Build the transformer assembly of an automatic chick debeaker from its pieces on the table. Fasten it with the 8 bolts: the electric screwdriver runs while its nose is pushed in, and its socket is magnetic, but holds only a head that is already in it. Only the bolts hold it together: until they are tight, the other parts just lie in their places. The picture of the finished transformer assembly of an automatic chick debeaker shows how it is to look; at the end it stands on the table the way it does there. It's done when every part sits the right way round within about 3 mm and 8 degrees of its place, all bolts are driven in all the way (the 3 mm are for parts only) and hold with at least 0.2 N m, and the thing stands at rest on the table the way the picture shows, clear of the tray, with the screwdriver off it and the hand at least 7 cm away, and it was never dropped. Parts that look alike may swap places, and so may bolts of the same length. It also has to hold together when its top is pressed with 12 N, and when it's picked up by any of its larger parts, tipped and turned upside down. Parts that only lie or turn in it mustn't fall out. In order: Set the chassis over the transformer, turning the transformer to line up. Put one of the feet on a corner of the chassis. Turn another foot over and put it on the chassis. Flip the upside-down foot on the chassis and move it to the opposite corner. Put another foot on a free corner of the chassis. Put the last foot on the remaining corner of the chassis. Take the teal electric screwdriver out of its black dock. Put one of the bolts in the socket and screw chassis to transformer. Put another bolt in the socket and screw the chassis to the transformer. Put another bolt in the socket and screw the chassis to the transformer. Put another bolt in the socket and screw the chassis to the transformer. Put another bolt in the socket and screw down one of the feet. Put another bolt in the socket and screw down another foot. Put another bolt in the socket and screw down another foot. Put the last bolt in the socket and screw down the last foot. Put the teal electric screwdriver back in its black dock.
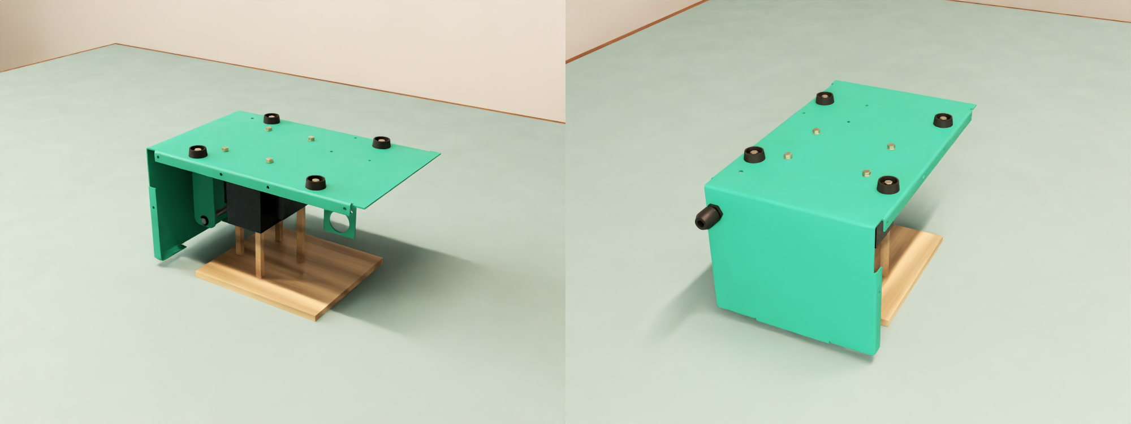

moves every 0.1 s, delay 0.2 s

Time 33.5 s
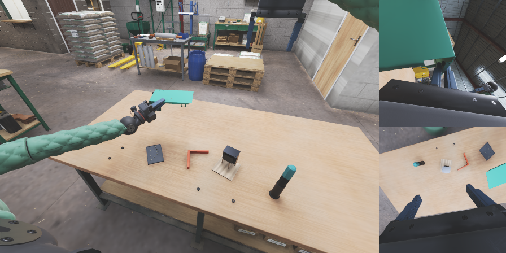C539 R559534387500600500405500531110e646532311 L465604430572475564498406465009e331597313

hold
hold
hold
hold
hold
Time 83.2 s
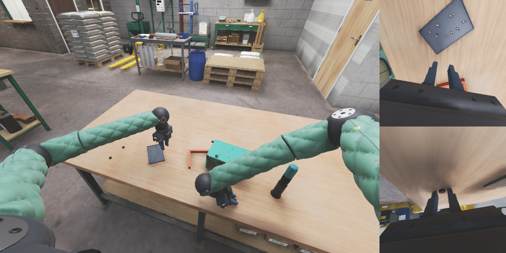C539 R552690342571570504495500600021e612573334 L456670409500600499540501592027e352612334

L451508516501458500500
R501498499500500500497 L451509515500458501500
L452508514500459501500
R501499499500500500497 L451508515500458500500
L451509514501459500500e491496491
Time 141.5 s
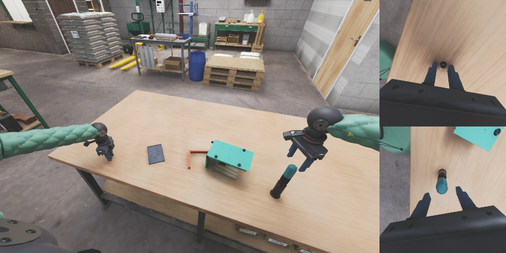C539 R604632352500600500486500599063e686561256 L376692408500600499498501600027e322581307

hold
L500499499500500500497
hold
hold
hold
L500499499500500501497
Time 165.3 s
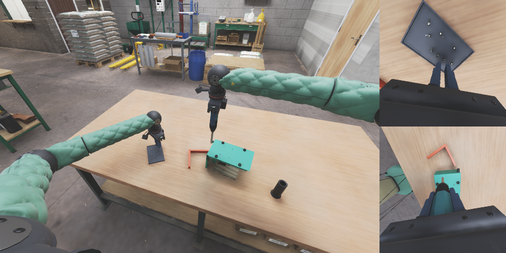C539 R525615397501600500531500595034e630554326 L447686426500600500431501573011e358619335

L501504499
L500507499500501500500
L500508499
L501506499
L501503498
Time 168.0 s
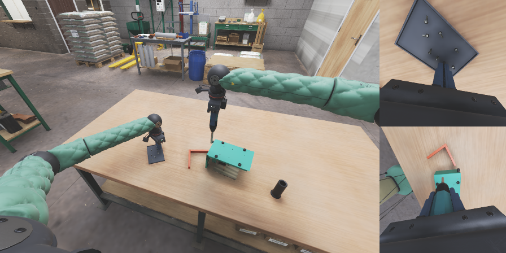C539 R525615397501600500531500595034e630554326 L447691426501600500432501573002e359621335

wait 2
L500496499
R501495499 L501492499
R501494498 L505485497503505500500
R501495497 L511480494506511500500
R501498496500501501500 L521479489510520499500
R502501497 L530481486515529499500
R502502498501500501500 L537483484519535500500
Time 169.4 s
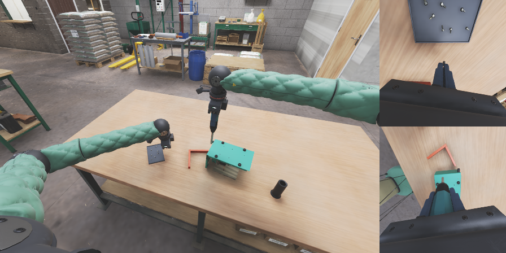C539 R525616397499600500532500595034e631555325 L470678417511593536500463593002e355616334

L539484481525532514500
L538483482525530516500
L539484481526529518500
L539485480527527519500
L540485480528525522500
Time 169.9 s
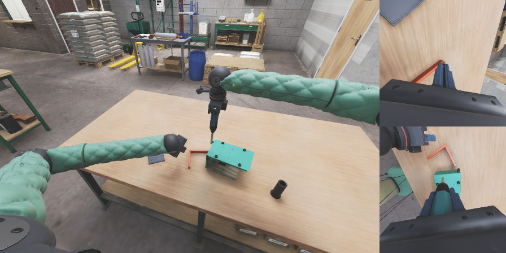C539 R525616397499600500532500595034e631555325 L490670408520573565560438551002e359618337

L540484481529522523500
L542483479530520525500e533508519
L540484479530518526500
L537484483527514525500
L532487487524511522500
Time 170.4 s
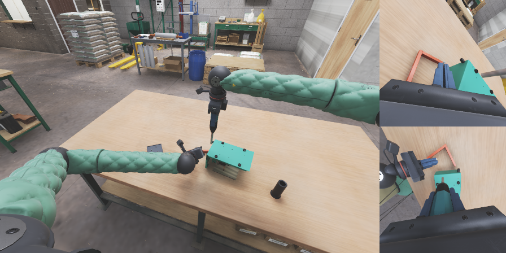C539 R525617397499600500532500595034e630555325 L512663398528543586592463489002e374623346

R500497498 L525489495517508516500
L516492503510504509500
L508496506504502504500
L505497505
L502498502
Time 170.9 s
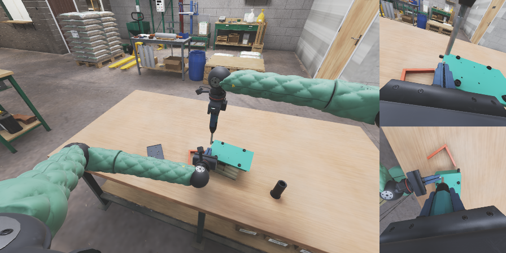C539 R525617397499600500532500595034e630555325 L524658395531524592595499469002e384624351

hold
hold
L501498499
hold
hold
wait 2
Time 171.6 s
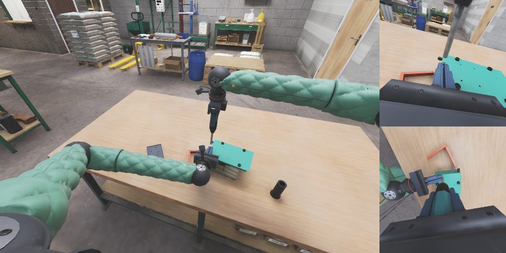C539 R525617397499600500532500595034e630555325 L525658397531524592595500468002e384624352

L500498499
L500496500501500500500
L500494500
L500492501
L500490501
L500490500
L500491499
L500490499501499500500
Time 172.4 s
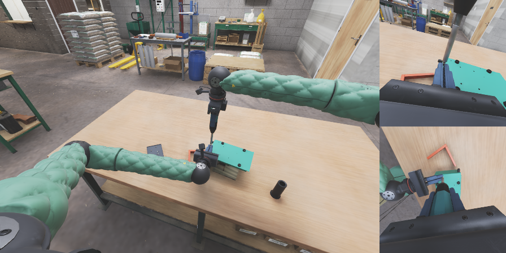C539 R525617397499600500532500595034e630555325 L525655397531523592595500468002e383622352

L501492498
hold
L501496499503500499500
L501496500505500499500
L501496500509500497500e504504500
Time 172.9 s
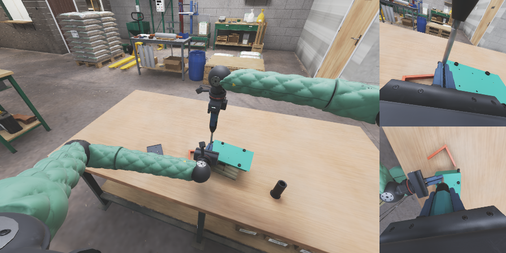C539 R525616397499600501532499595034e630555325 L525653397530523592595500469003e384622352

L501496500513500495500
L501496500513500495500
L501496499510500497500
L501496499506500498500
L501496499503500499500
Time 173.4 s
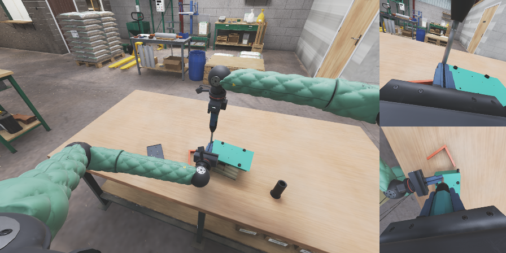C539 R525616397499600501532499595034e630555325 L525652398531506595595500469002e384625351

hold
hold
L501498499
L501500499
L501501499
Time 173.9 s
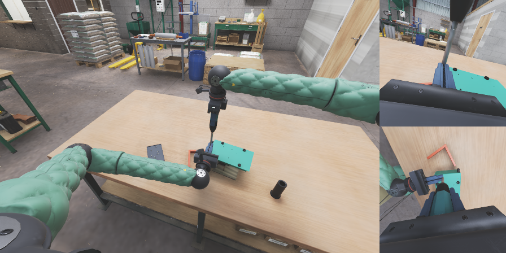C539 R525616397500600501532500595034e630555325 L525652398532502595595500468003e384626351

L501501499
hold
hold
hold
hold
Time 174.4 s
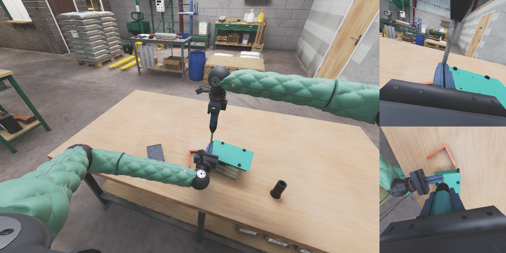C539 R525616397500600501532499595034e630555325 L525653398532502595595500468002e385626351

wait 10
L501499499500500500515
L501499499500500500509
hold
L500499498501500500497
hold
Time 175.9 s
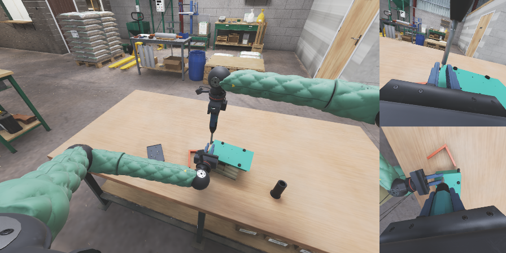C539 R525617397499600500532500595034e630555325 L525653398531502595595500469011e385626351

hold
hold
L499499495
L496500491499500500497
L490502487496500499500
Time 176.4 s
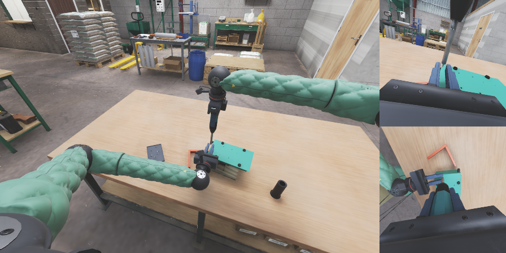C539 R525617397499600500532500595034e630555325 L525653397531501595595500469014e385627350

L484504487491499496500
R500496497 L473510494483498493500e476491492
R501496497 L465514502476497491500
R506498498 L459516507472495489500
R512500498 L458517508470493489500
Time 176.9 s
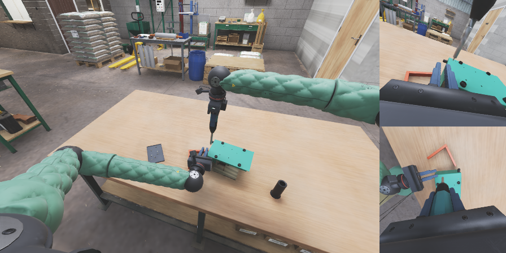C539 R525616396499600500532500595034e630555325 L513658394530521593595484473011e373623346

R521502498 L457517509469491489500
R529504497 L458517509469489490500e471472492
R535506497 L456517510469487491500
R535507496 L457516509470485493500
R534507497499500500500 L456517507470484494500
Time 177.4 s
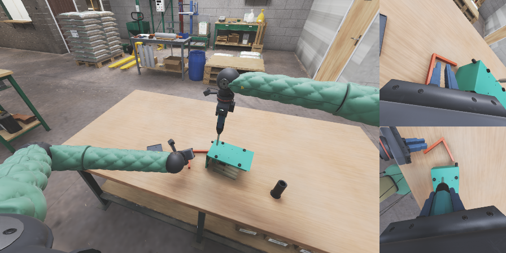C539 R537619396499600500532500595034e639557320 L490668400524563574590458507011e355610339

R531506497 L456515507471483495500
R525504498 L456513507472481497500
R521503498 L456513506472480499500
R516502498 L455513506472479501500
R511500497 L457514505474479502500
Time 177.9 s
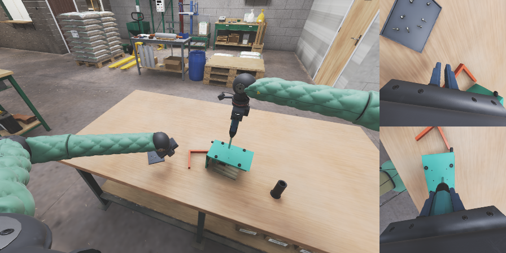C539 R551623396499600499532501595034e648559312 L466677404511592538576467557011e346600335

R506499498 L461513505477481503500
L467512504480484504500
L478511502487489504500
L488510500493494502500e509504508
L495506499497498501500
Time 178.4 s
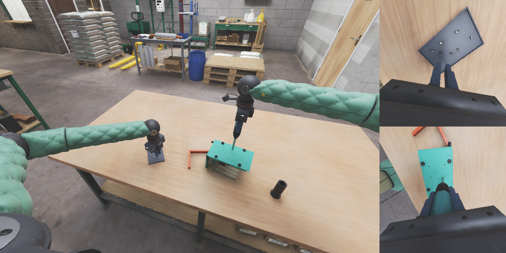C539 R554624395499600499532501595034e649560310 L447685407500600502554498584011e346598335

hold
hold
hold
hold
hold
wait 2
